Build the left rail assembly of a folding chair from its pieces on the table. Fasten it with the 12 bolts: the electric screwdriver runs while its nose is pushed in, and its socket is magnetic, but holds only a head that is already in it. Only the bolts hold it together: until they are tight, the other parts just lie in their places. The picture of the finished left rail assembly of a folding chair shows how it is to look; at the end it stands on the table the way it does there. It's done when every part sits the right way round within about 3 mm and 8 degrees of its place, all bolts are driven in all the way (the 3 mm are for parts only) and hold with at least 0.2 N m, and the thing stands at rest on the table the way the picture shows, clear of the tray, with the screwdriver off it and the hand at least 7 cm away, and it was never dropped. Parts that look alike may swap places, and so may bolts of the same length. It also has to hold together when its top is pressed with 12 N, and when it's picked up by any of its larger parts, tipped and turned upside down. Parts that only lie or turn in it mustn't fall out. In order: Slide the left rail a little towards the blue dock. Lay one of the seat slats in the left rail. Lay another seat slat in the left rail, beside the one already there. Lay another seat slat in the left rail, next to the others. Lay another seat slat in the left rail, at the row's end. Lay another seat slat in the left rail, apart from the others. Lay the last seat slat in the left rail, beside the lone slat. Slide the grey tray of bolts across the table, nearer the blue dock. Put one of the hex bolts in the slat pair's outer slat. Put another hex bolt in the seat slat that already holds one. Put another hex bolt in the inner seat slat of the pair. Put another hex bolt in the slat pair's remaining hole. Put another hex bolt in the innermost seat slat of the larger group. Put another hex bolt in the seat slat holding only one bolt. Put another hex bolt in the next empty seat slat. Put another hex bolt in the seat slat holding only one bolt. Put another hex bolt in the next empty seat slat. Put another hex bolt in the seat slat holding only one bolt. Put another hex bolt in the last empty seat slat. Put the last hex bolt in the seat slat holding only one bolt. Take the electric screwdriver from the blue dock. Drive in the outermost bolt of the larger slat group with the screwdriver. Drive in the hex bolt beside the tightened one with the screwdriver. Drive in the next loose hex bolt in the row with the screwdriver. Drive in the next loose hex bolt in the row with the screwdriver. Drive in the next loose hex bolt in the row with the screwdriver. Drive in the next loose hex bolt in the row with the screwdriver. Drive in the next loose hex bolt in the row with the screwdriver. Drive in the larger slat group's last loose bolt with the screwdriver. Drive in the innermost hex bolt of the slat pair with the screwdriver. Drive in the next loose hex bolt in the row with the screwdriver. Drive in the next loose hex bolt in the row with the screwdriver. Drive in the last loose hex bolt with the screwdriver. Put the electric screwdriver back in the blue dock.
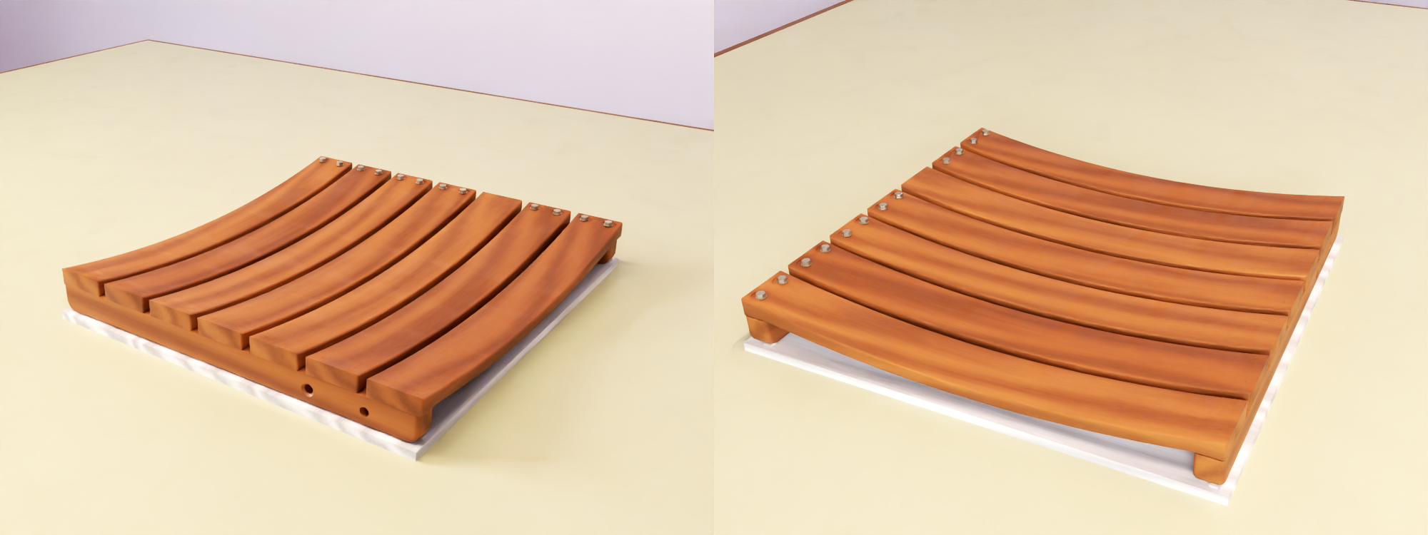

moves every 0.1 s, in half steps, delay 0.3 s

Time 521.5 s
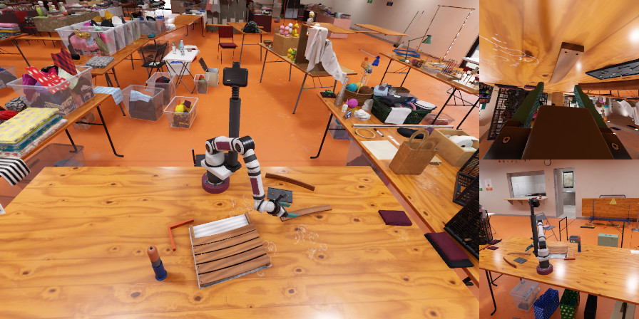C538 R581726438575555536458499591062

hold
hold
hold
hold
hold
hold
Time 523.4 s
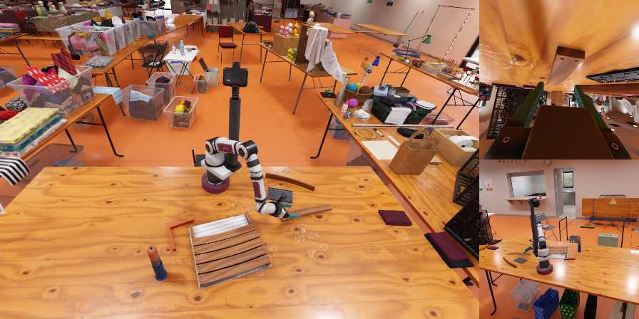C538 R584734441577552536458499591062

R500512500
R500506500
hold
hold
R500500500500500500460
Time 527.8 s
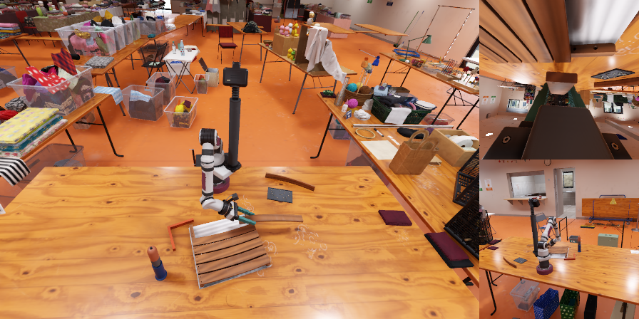C538 R525717415585552503496500600037

R390498489500520500500
R388498491500518500500
R387502495499518502500
R388504497501518502500
R389504500502518501500
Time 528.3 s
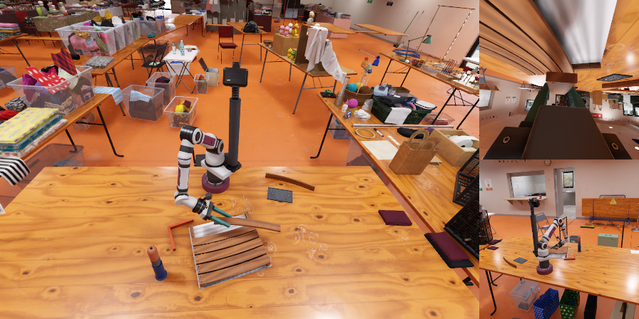C538 R496717410585552489513500599037

R389504501500518500500
R387504507500520500500
R390504510500520500500
R389504514501518502500
R388504516501518502500
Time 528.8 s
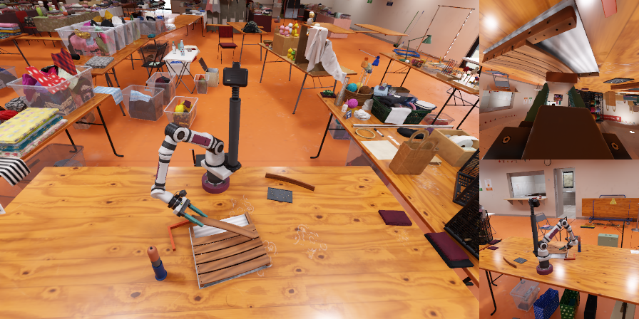C538 R463717409581552474531500595037

R387506520500518500500
R388506524500518500500
R389508529500520500500
R392510532499520502500
R393508534499520502500
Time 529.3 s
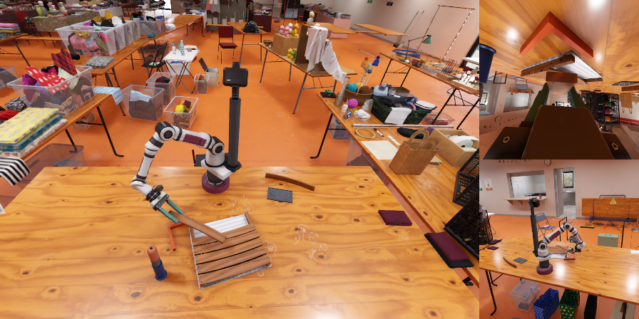C538 R437718413576552462545499589037

R393506536502520501500
R396508539500520500500
R401510545499520502500
R399512549499522502500
R399514551500522500500
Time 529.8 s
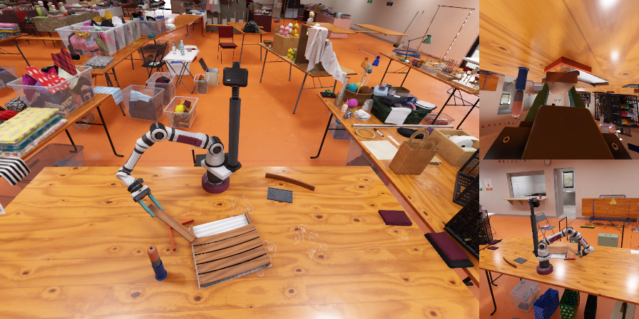C538 R409719422569552450559499581037

R405520550500520500500
R415526551499518502500
R432536544499516502500
R452546533500514500500
R471552520
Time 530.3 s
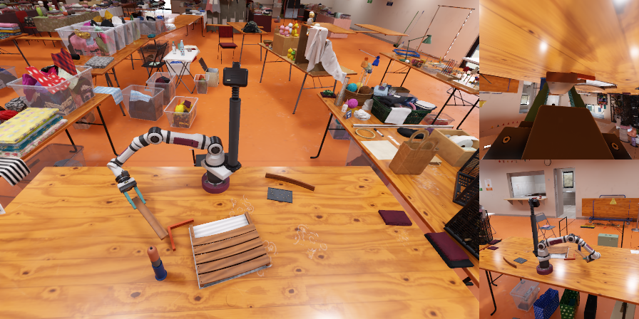C538 R383722434559552439572499569037

R484554510
R493548502
R496540501499502502500
R498526499
R498514499
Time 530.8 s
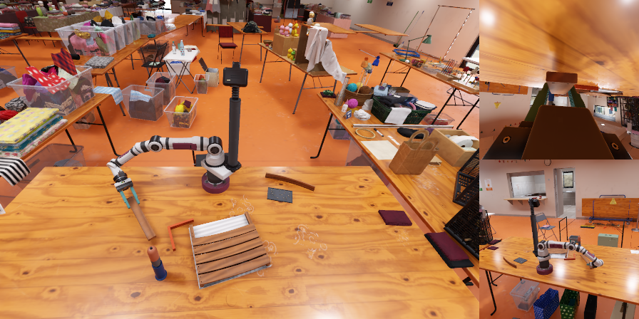C538 R372734442554552434578499563037

R500506500
hold
hold
hold
hold
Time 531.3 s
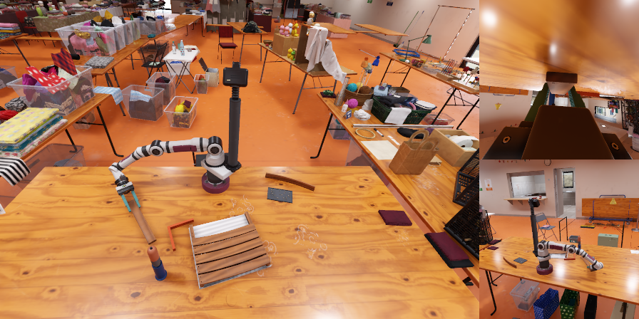C538 R371740442553552433578500562037

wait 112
R501502498500500500519
hold
hold
hold
hold
hold
hold
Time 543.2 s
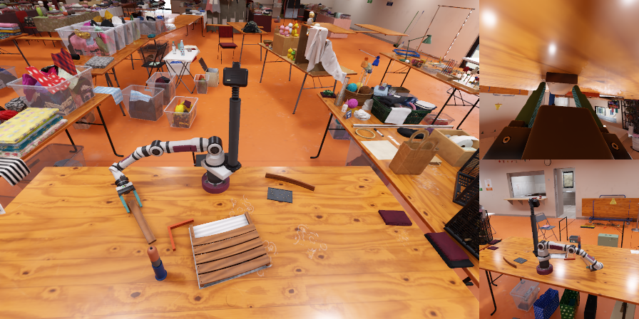C538 R371740441553552433578500562056

R499492502
R500482500
R501472498496504501500
R502464492489506503516
R508460488477514508500
R512460481467522513500
R516464476464534520500
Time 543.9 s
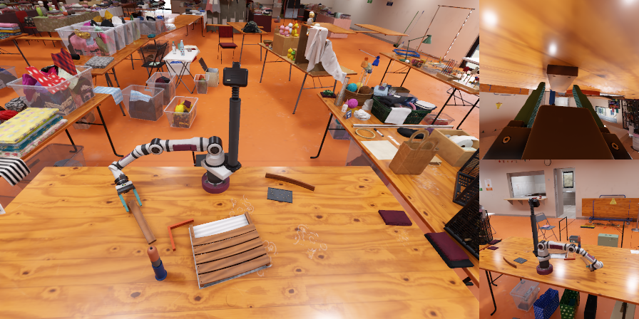C538 R371736441551551431580502560056

R519472472467542527500
R520478470479546535500
R519484472496546541500
R522488475515540546500
R525490480529530549500
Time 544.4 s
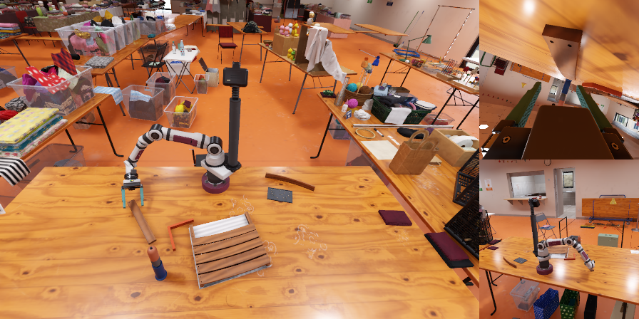C538 R375727436525537410589527536072

R527490485539518550500
R527490485548510548500
R525490487549502544500
R522492490545498537500
R517494493534496525500
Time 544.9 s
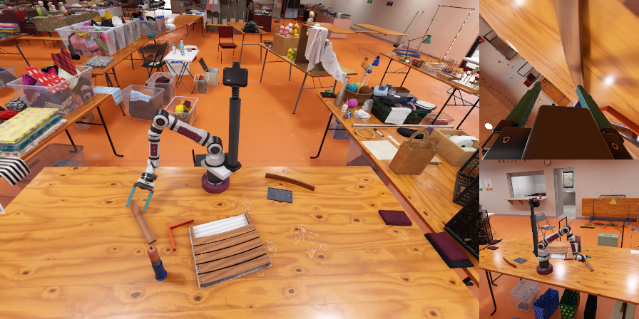C538 R381724430478549416577562516072

R511496493523496515500
R506496495512498508500
hold
hold
hold
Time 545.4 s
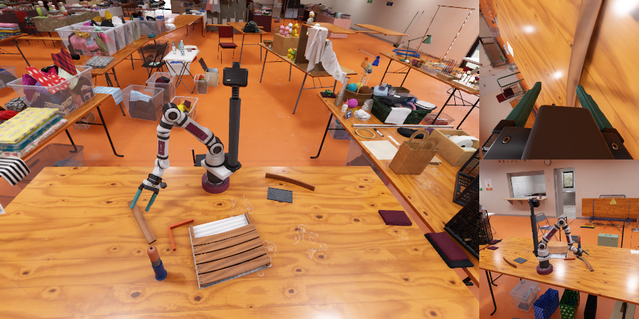C538 R386722427461566436556572541072

hold
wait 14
R498506499
R496514499
R497528497499498502500
R495540494
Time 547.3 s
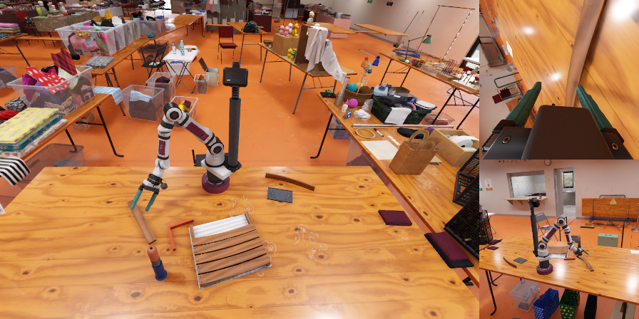C538 R386722427460567437555572542072

R492540493
R490536491
R490526491
R490516493
R492508493
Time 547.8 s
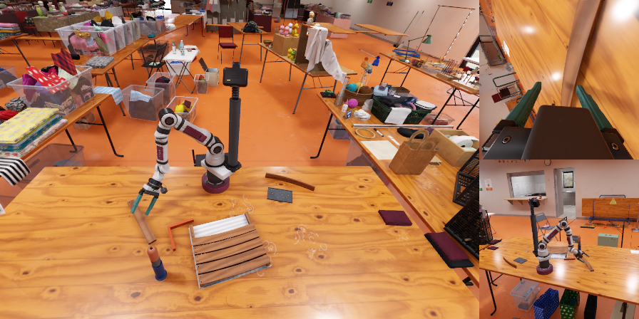C538 R385729426460567437554573543072

R493502496
hold
hold
R501500498500500500460
R501500498500500500460
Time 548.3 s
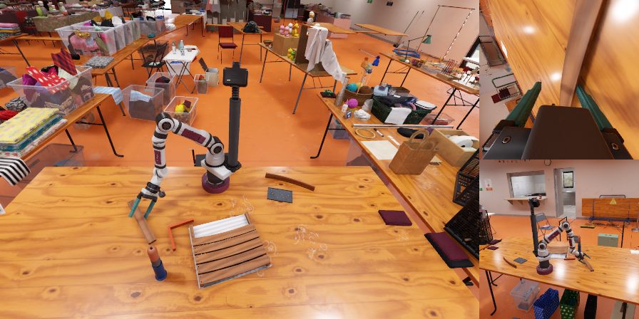C538 R382733424460567437554572543072

R500500500500500500460
R500500500500500500460
R500500500500500500460
R500500500500500500466
hold
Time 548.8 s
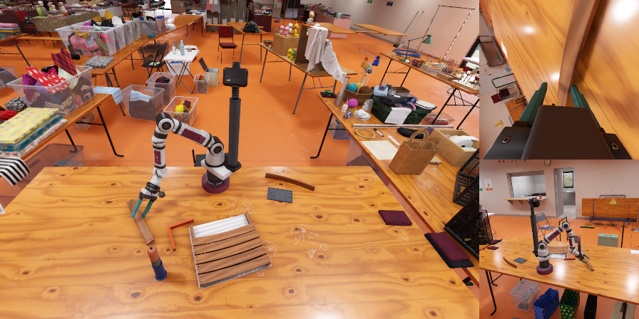C538 R382733424460567437554572543041

hold
hold
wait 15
R500496500
R500490500
R500480500
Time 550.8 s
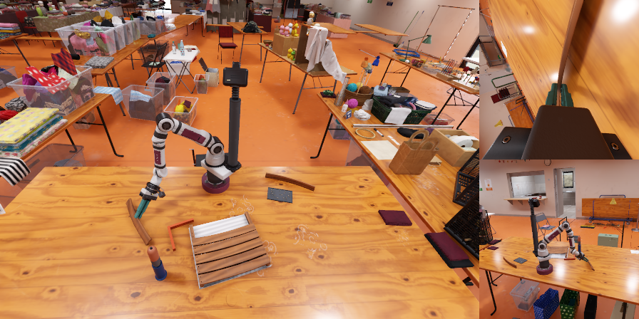C538 R382733424460567437554572543007

R502472501501498498500
R505464504504496495500
R511462505507494490500
R516468509513490485500
R519478512516488482500
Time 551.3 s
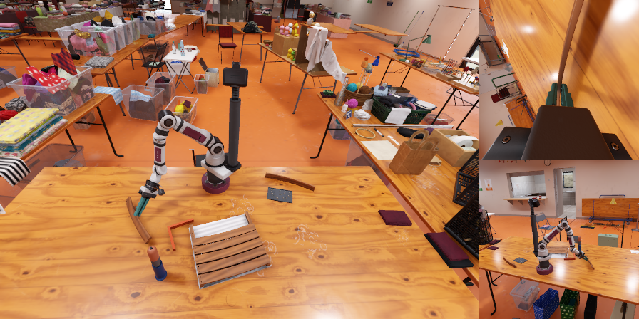C538 R383729424462568437555572544007

R521486515518488481500
R518492516518488481500
R518496516518488481500
R520498517520488481500
R524498518522488482500
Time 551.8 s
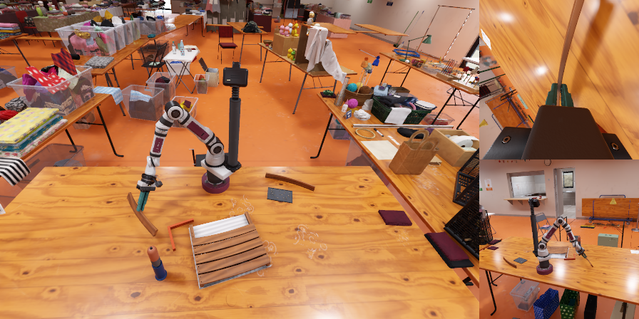C538 R387722426478580444559557557007

R525500520523486480500
R530500524528484477500
R535502528535482473500
R539502531542478473500
R538502534544476472500
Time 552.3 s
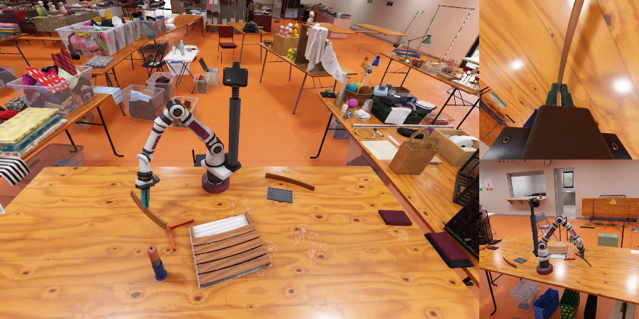C538 R393721431499591459559533573007

R538502539549476471500
R542504542552476472500
R542508542554476475500
R540512541553476477500
R536518538552476480500
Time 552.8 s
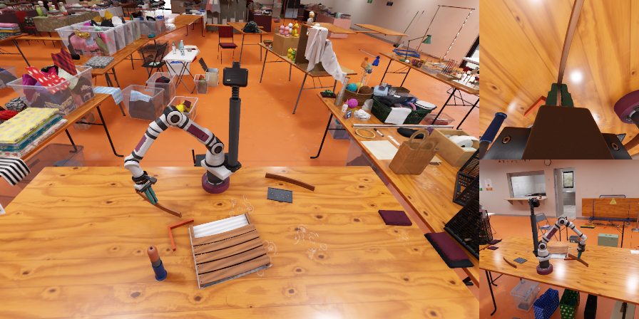C538 R403722440526596499546488588007

R533528535549476484500
R527538529540480485500
R519544520530486490500
R511542512518492495500
R505536506
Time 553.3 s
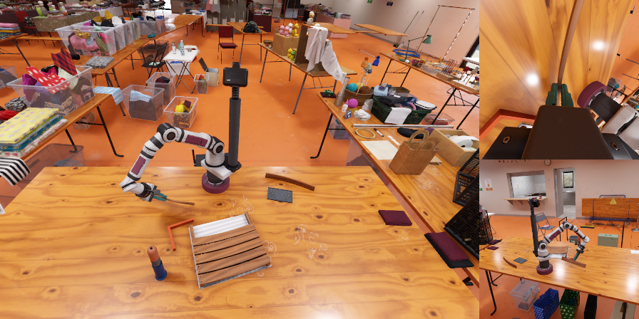C538 R412727451537580548522443579007

R501524502
R499512502500500500500
R500504500
R500502500
hold
